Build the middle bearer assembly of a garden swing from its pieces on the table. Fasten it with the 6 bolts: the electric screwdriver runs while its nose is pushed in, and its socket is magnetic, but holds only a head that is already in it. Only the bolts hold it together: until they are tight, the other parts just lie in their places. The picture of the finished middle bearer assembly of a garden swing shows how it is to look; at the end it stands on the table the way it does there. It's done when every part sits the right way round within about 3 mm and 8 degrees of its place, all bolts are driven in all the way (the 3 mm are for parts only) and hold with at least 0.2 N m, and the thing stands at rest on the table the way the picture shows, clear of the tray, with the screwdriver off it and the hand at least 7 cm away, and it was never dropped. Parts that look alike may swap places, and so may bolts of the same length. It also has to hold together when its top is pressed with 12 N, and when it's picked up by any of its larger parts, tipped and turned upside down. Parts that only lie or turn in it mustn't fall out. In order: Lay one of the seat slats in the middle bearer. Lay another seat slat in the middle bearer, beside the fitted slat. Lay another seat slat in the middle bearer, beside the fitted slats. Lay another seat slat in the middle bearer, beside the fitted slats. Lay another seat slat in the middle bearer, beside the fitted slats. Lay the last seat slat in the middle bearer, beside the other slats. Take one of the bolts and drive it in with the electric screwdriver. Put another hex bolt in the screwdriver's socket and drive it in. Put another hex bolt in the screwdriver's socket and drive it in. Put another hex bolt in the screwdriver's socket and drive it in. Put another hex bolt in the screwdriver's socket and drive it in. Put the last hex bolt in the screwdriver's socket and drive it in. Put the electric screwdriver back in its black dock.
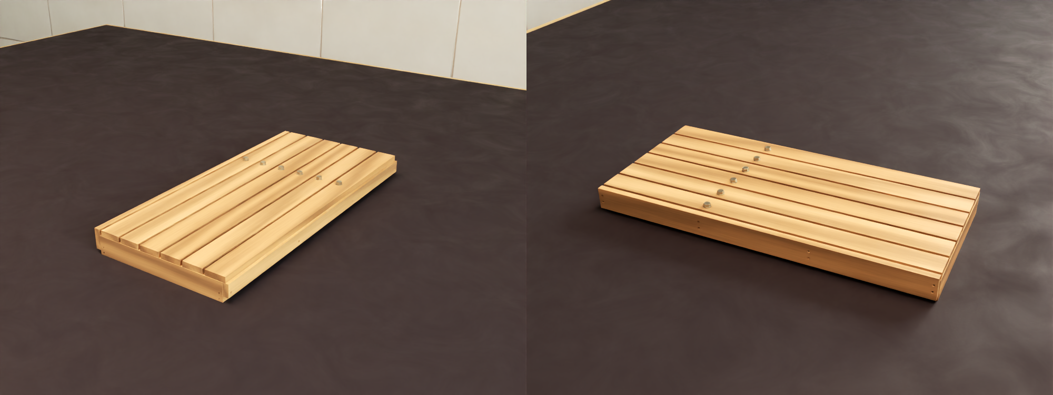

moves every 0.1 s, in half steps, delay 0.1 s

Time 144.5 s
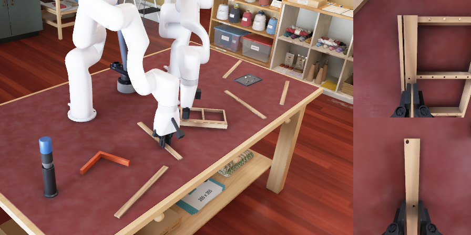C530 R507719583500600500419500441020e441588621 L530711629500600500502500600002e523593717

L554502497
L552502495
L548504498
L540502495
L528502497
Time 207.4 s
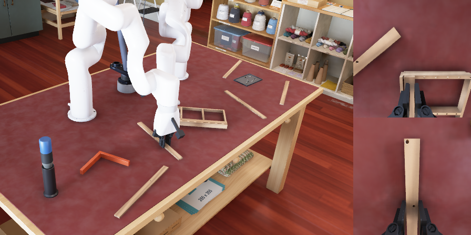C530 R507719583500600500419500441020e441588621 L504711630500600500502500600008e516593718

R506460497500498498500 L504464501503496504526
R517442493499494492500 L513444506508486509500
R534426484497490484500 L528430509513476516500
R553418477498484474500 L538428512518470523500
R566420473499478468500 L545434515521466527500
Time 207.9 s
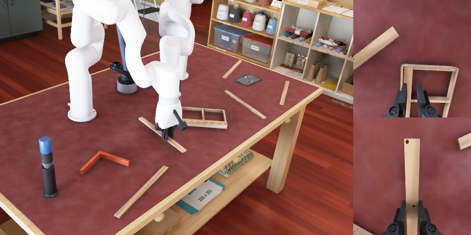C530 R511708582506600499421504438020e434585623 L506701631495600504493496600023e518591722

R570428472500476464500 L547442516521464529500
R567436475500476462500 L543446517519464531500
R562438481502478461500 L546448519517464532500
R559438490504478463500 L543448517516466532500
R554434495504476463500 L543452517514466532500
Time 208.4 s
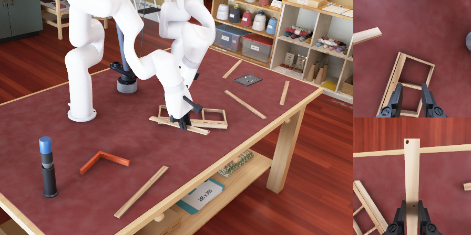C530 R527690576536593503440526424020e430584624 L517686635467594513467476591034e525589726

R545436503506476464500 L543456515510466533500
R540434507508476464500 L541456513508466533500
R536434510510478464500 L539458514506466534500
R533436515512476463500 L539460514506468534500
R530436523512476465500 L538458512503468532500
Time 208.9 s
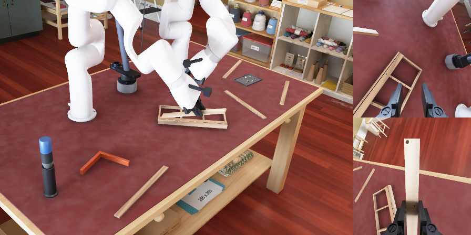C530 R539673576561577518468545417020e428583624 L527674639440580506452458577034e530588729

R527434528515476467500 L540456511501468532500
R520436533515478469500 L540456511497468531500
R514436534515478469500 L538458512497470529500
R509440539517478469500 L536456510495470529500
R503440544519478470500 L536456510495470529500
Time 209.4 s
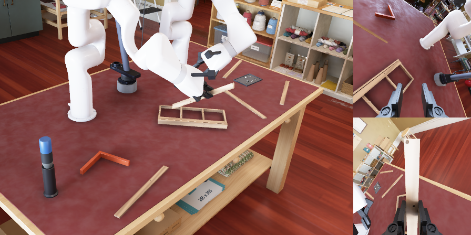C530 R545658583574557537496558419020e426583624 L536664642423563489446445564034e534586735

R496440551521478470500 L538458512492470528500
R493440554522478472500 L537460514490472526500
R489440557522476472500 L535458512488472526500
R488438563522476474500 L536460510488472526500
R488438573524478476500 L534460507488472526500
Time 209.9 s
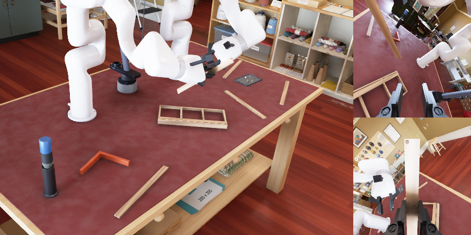C530 R545641597575526560530568433020e425583624 L546652645417540462445435553034e534584742

R496442582525478478500 L537462506486470525500
R508454582521480482500 L533460503484472523500
R521472576514486487500 L528462499483472521500
R526488557507494493500 L519462491483472521500
R523496541504498497500 L509462482483472521500
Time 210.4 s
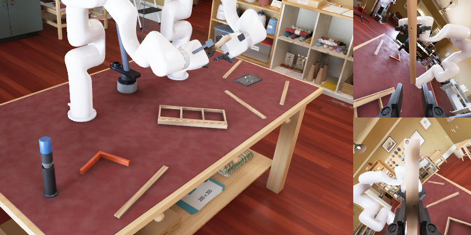C530 R545627615567502575552571452020e425582625 L554642646423517438446431548034e532583748

R516500524 L495468472485476517500
R508502509 L480478463489484510500
L469490461495492505500
L472496468
L481500481
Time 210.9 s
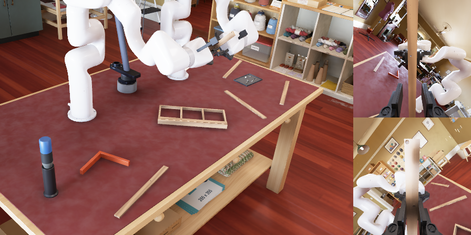C530 R549627621566500575553571454020e426582626 L553635639434501425447429546034e529582751

hold
R500500500
hold
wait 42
L497500496
L492500489
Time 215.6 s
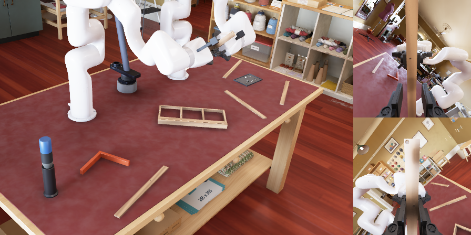C530 R549627621566500575553571454020e425582626 L550635636435501424446429546034e528582751

L485498480498502500500
L482498475
L484500476
L489500484
L494500491
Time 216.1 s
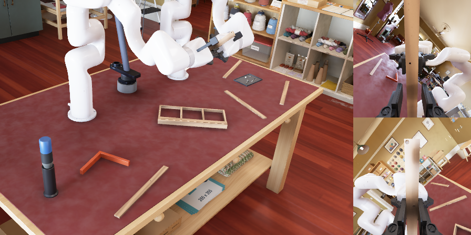C530 R549627621566500575553571454020e425582626 L547635632434500425447430547034e529582749

hold
hold
L500500500500500500481
hold
hold
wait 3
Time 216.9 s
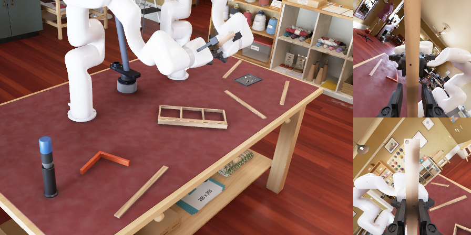C530 R549627621566500575553571454020e425582626 L546635630434500425447430547032e529582749

hold
hold
hold
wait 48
R500498500500500500514
hold
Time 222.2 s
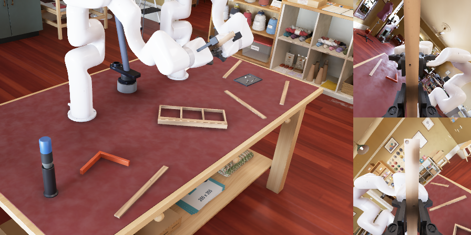C530 R549627621566500575553571453020e425582626 L546635631434500425447430547020e529582749

hold
hold
hold
hold
hold
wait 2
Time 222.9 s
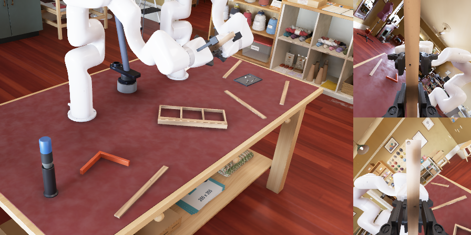C530 R549627621566500575553571453034e425582626 L546635630434500425447430547020e529582749

hold
R500500498
R492502491
R483502481
R465500459 L506502509502502500500
R450498444 L512504520504504497500
R437508427497496505500 L515514530507508493500
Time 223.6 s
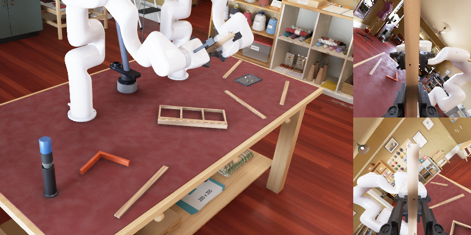C530 R544627616566500575553571453034e424582626 L547636632433501426447429547020e529582749

R430520431491490510500 L505524532510516488500
R431536428484486513500 L499534531515522481500
R434550432477480518500 L495538529516524477500
R441556439475478518500 L490540526516526475500
R443558437473478519500 L488544524516526475500
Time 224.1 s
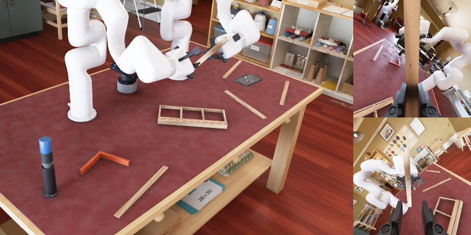C530 R527635599557516581551570450034e425583621 L547643640424518437444432548020e530582748

R443560439471478519500 L485542521516528473500
R444556445469476519500 L485540519516528473500
R444556445468476517500 L487540518513528471500
R446558444470476515500 L489542518511528472500
R453560439468478514500 L488542514509528470500
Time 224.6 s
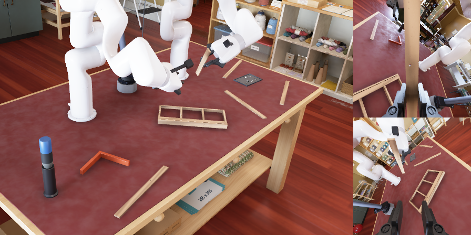C530 R513649584537544582551563442034e430586613 L544654645419543460441439553020e532583745

R458560432468478514500 L488542512507528468500
R462560429465478512500 L488544510507528466500
R461562425465478512500 L491544510505528467500
R463558423465476510500e526516484 L489546506503528467500
R463562423465476508500 L490546502500528465500
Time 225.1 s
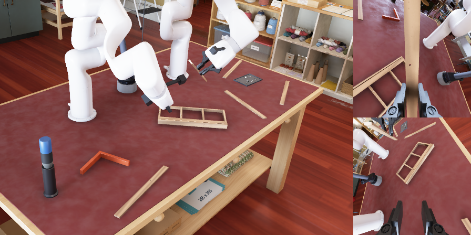C530 R503663568520566572556553436034e435590606 L541664648426564481441450563020e532584741

R469560424463476506500 L489546498500530465500
R470562420463478506500 L491548495498530464500
R476564419462476504500 L495550493494530464500
R478564417462476502500 L492550491492532465500
R484562416462476500500 L494548487490532463500
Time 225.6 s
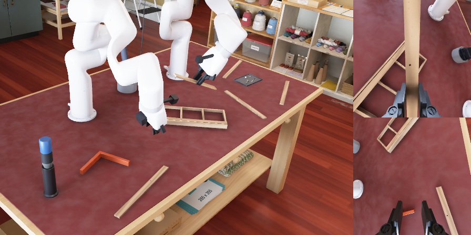C530 R495679548503586551567536435034e440593603 L540676647445584497447469579020e530584738

R484562416462478500500 L491546483488532464500
R487562413459476497500 L493548483484532464500
R496562414461476494500 L495552483482532465500
R498568415463476494500 L496552476478534465500
R497574419464480494500 L497552472476534466500e483502493
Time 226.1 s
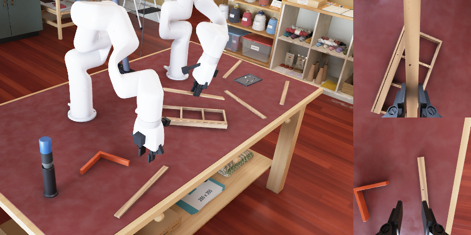C530 R492694527497598521580515442034e443596600 L538688643473596499467492594020e527585737

R498570438471484495500 L497554472474534468500
R500562462481490495500 L495560472473532470500
R501548480489494498500 L496564476476528476500
R498536490 L495562483479520483500
R500520498 L499550492487510492500
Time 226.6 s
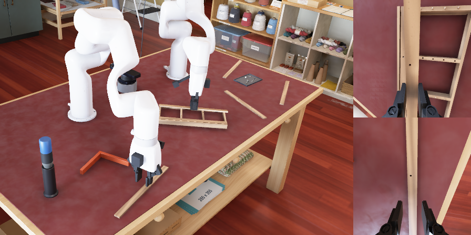C530 R491710513499600502587501450034e446601595 L537703636496598483496517598020e525586732

R500508500498500498500 L500536500493504497500
R500500500 L502518502
hold
hold
hold
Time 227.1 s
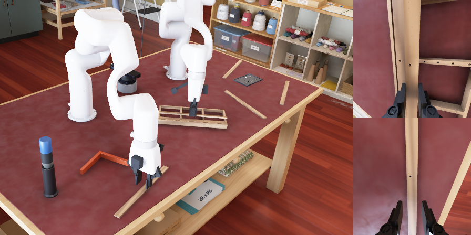C530 R491713513500600500587500451034e446601595 L537710635499597477502523597020e525588728

hold
hold
hold
hold
hold
L500502500
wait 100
R500506500 L500506500
R500514500 L502516500498500500500
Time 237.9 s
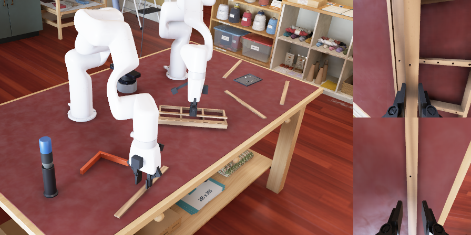C530 R491713513500600500587500451034e446601595 L537711635499597477502523597020e525588727

R500522500e512510498 L500520498
R500524502500498500500 L500516498
R502522502 L497506496498500498500
R502518502 L500502500498500498514
R502510500 L500502500500500500510
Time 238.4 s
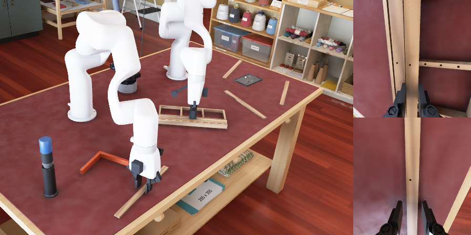C530 R491717513500600500587500451034e448603594 L537714634499597476502524597020e526589725

hold
hold
hold
R500500500500500500481
hold
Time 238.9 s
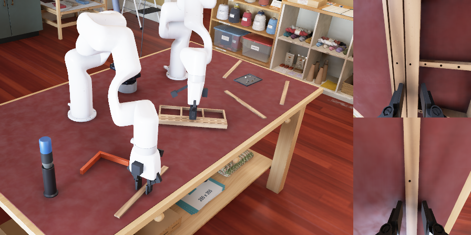C530 R491719513500600500587500451034e449604594 L537714634499597476502524597030e526589725

hold
hold
hold
hold
hold
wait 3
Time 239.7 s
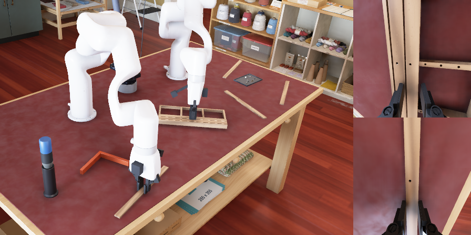C530 R491719513500600500587500451020e449604594 L537714634499597476502524597030e526589725

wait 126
R500496500 L500496500
R500484500 L500486502
R503470504500498500500 L505470505500496500504
R515452520500488502500 L520456513502482500500
R532448545501478504500 L542450521504466499500
R553456572501466504500 L571460535506446501500
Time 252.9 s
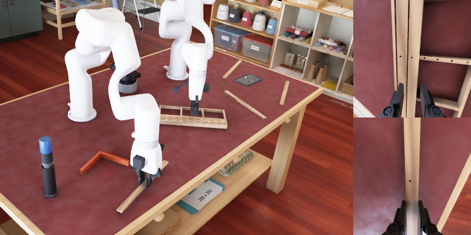C530 R493712515499600500590501456020e447601596 L540707636501597476494524597032e525587729

R559476587503458506500 L584478543509434503500
R563488595503454506500 L591490549509426505500
R565488597501452506500 L590494550509424505500
R561494597501452506500 L592502555509424505500
R558502602501452506500 L592504555507424505500
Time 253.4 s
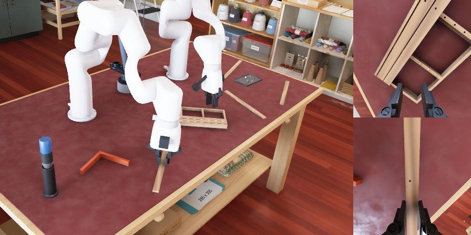C530 R508706538495600500600505493020e446595605 L561703648510599487439516577034e526585736

R551502601501452506500 L592504553505424507500
R550500605501450506500 L596504555505420507500
R546498602499452506500 L594504553506422509500
R543498600499452504500 L592504551503424508500
R544494602499452504500e504492536 L594502553501424508500
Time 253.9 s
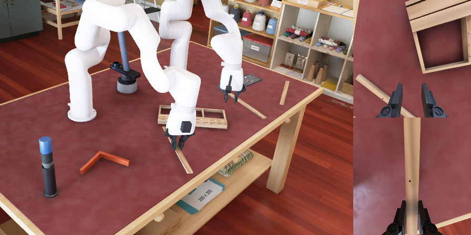C530 R519706561491600497595510531020e447593613 L582704661509600497404509528034e530585736

R540494603497452505500 L588504550500426510500
R540490603497452505500 L589504546497426509500e522514472
R538496605497452505500 L582516541499430508500
R538498605497452505500 L562528530499448506500
R534498608494452503500 L544534523498466502500
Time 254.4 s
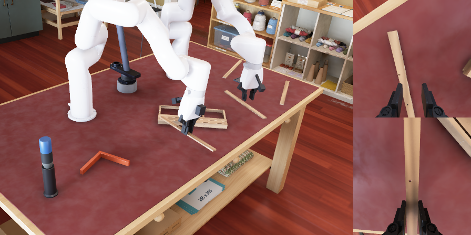C530 R530705591490599490569514570020e448591621 L607706674500600500409501458034e536588730

R531496612494452503500 L523536514500484500500
R525494609494452503500 L506526501500496500500
R520494604496452503500 L500514498
R514498605496452503500
R507504604494454501500
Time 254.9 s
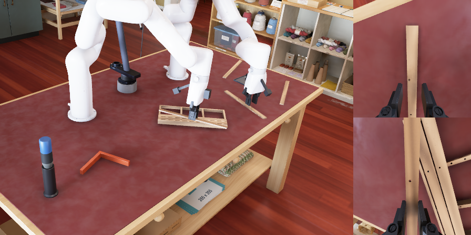C530 R537704619493598482533519592020e449590628 L611713676499600500414500448034e540592725

R505510605496456501500
R505520588496464501500
R504528558498476500500
R503528528498488500500
R502524510
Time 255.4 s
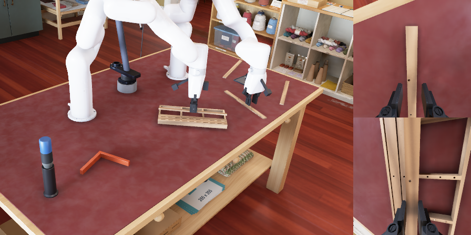C530 R538708640499597477503523597020e451591633 L611713676499600500414500449034e540592725

hold
hold
R500500500
hold
L500500500
R500500500
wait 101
R500504500502498500500 L500506500
R500510500506498499500 L500512500
